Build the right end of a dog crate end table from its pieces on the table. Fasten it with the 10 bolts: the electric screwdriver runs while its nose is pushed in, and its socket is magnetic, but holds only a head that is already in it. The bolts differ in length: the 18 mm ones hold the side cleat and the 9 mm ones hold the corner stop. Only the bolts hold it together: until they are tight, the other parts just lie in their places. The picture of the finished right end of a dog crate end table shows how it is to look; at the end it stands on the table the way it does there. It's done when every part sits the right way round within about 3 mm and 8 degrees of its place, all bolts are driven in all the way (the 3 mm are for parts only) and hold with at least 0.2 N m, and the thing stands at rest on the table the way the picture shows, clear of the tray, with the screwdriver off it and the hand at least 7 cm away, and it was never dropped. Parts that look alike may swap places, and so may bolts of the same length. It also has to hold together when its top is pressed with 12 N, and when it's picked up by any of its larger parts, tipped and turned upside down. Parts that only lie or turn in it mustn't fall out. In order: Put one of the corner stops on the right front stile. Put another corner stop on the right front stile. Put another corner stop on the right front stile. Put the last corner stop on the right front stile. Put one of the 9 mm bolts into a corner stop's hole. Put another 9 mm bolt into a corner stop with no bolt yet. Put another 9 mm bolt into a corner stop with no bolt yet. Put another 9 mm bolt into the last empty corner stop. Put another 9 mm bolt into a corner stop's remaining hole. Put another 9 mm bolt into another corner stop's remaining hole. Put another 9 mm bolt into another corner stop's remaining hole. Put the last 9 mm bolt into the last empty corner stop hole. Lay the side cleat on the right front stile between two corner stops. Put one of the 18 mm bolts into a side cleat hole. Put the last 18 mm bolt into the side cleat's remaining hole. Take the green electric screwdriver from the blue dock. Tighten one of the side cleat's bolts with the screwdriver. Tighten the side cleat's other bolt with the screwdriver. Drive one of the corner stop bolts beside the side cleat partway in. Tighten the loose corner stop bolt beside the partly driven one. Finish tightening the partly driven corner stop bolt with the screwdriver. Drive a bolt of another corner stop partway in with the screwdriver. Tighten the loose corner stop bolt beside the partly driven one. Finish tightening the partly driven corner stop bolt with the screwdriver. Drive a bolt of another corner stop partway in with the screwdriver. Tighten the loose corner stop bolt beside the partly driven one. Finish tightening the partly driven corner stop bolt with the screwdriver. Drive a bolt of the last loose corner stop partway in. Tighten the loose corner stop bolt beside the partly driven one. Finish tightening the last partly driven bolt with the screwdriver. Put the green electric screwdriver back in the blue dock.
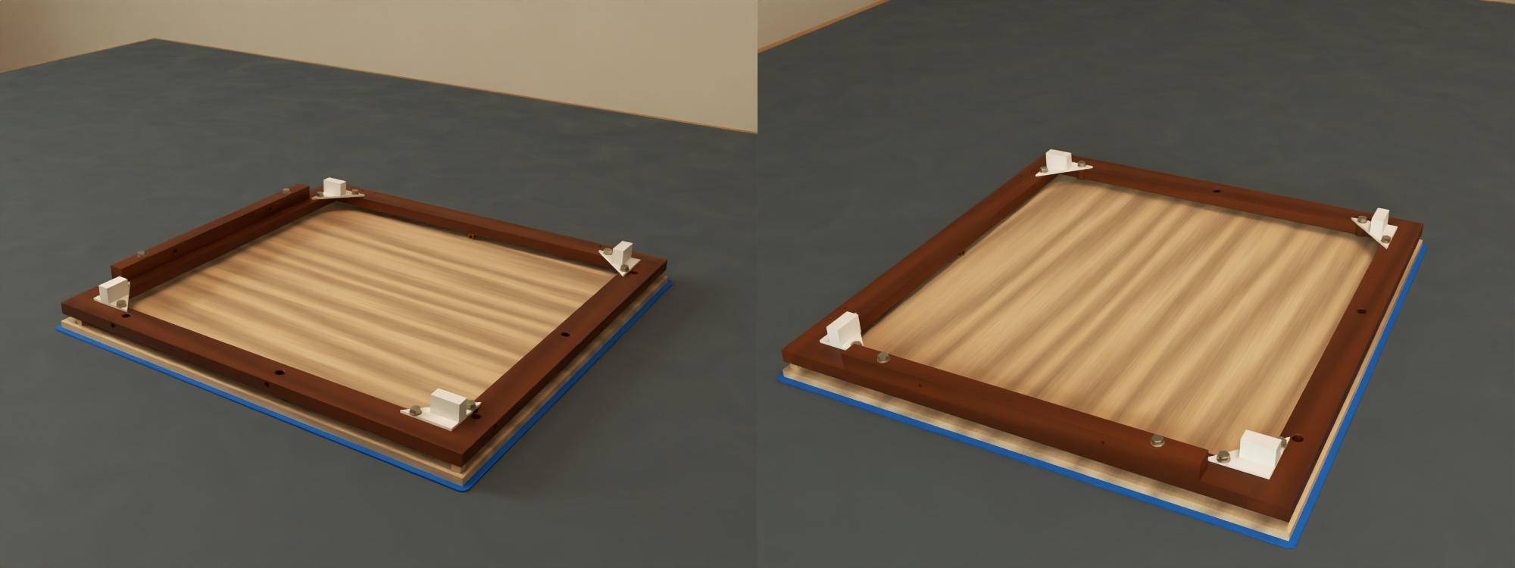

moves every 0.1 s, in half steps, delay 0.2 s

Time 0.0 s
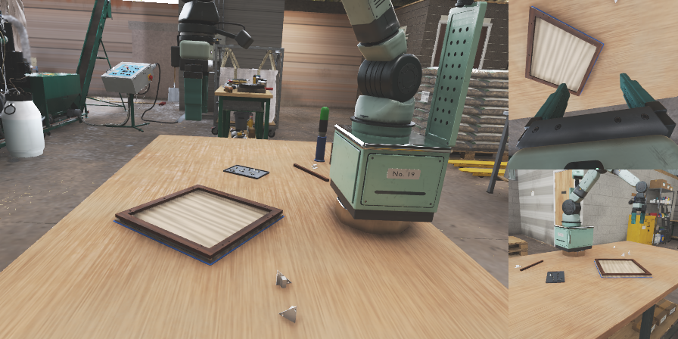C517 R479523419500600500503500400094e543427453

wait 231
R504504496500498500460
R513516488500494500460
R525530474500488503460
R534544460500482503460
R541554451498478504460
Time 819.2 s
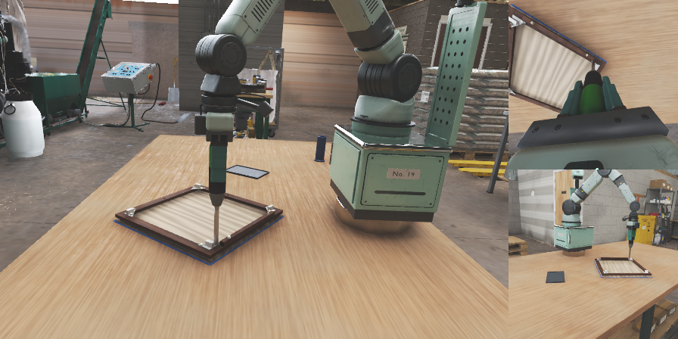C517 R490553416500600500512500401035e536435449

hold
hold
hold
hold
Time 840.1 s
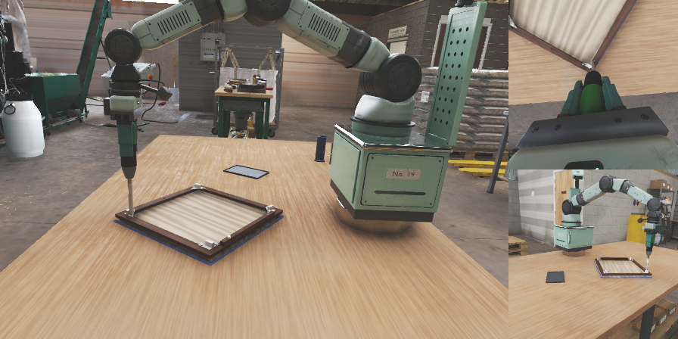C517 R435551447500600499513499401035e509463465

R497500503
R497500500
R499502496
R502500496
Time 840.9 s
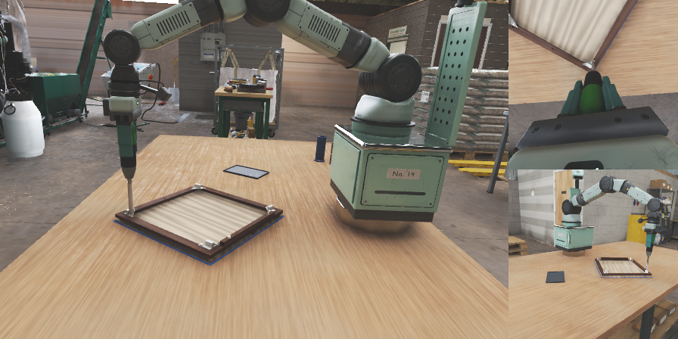C517 R435551447500600501512501401035e509463464

R503500503
R501500504
R498500504
R499500501
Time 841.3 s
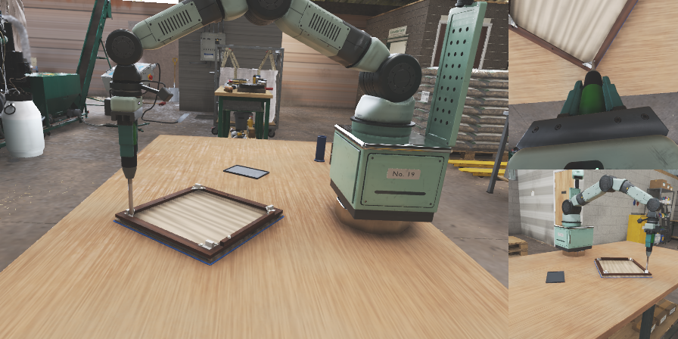C517 R435551447499600500513500401035e509462465

hold
R500500497
hold
R501500499
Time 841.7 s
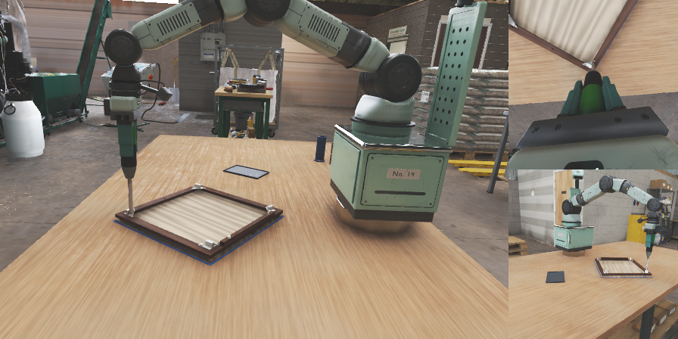C517 R435551447500600499513499401035e509463465

hold
hold
hold
hold
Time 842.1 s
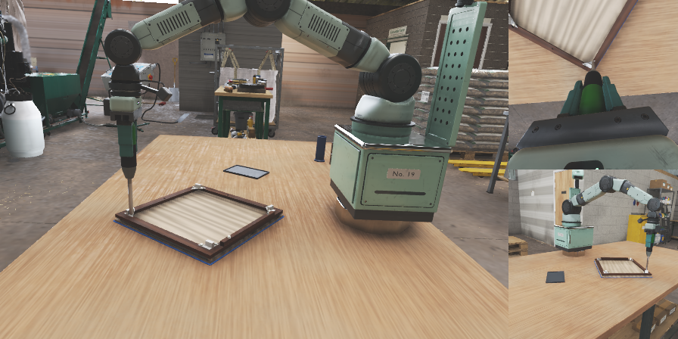C517 R435551447499600500513500401035e509463465

hold
hold
hold
hold
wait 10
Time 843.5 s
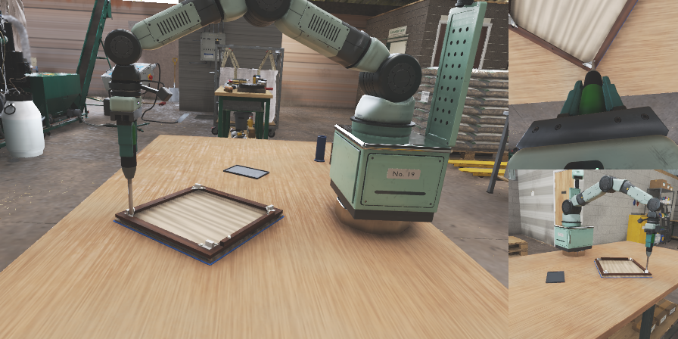C517 R435551447499600500513500401035e509463465

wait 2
R499502499
R499506499
R501508499
R501508499
R500508500
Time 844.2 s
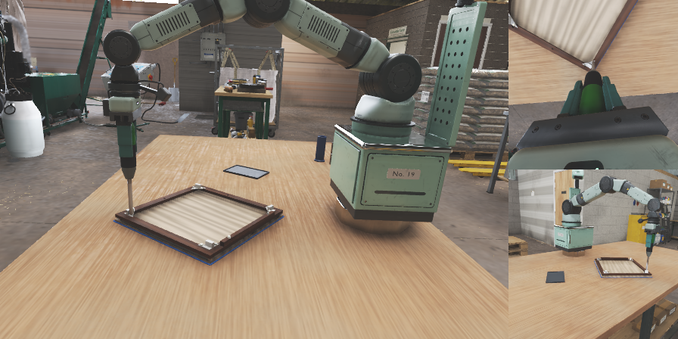C517 R434552447500600500513500401035e509464464

hold
hold
hold
hold
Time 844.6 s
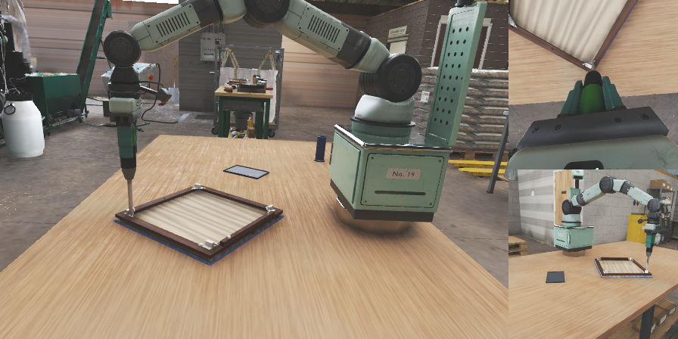C517 R434552447500600500513500401035e509464465

hold
hold
R501506499
hold
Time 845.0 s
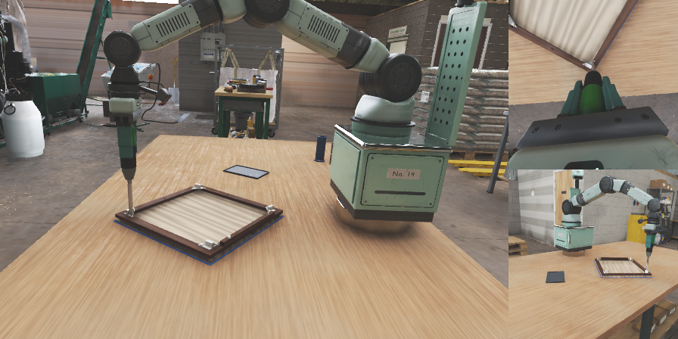C517 R434552447500600500513500401035e509464465

hold
hold
hold
hold
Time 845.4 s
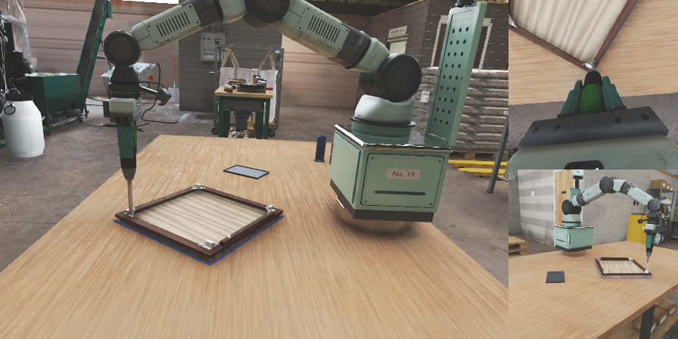C517 R435552447500600500513500401035e509464464

R500504500
R499502499
R499500499
hold
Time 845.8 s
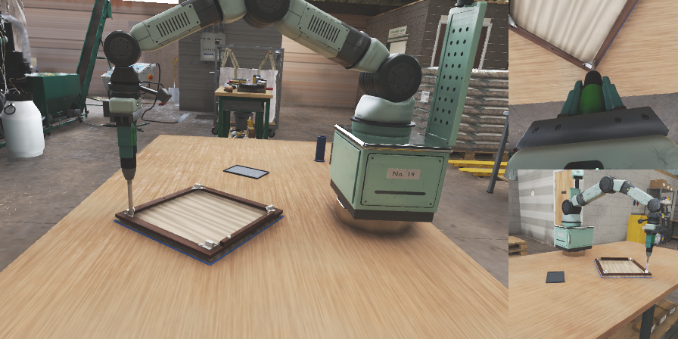C517 R434552447500600500513500401035e509464464

hold
hold
hold
hold
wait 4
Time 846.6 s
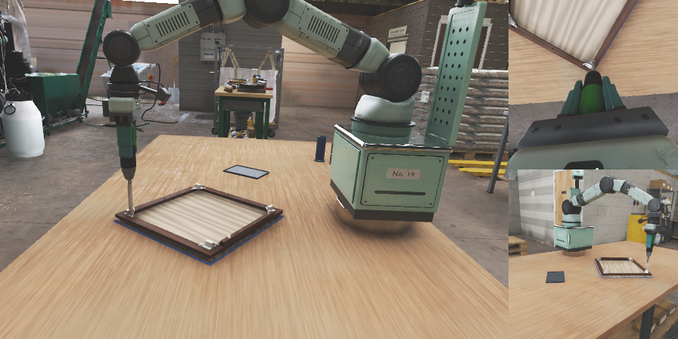C517 R434552447500600500513500401035e509464464

hold
hold
hold
hold
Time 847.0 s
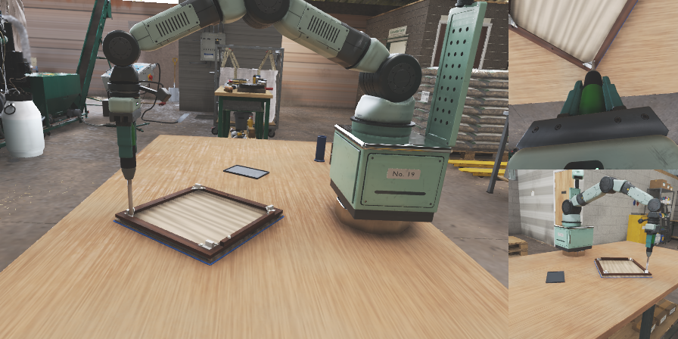C517 R434552447500600500513500401035e509464464

hold
hold
hold
hold
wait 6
